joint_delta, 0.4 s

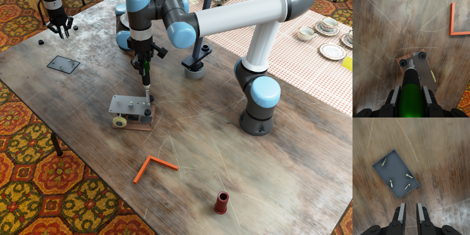R joints -41 -23 131 109 90 -117, 383 -517 951, 0 1 -100, -97 25 0, 16. L joints 33 -5 100 95 90 -41, 368 55 1074, 0 -1 -100, 96 27 0, 31. Camera 925 739 1859, -46 -43 -78, -68 73 0

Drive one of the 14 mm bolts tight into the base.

R500500500500501500501 L498500505505499498470
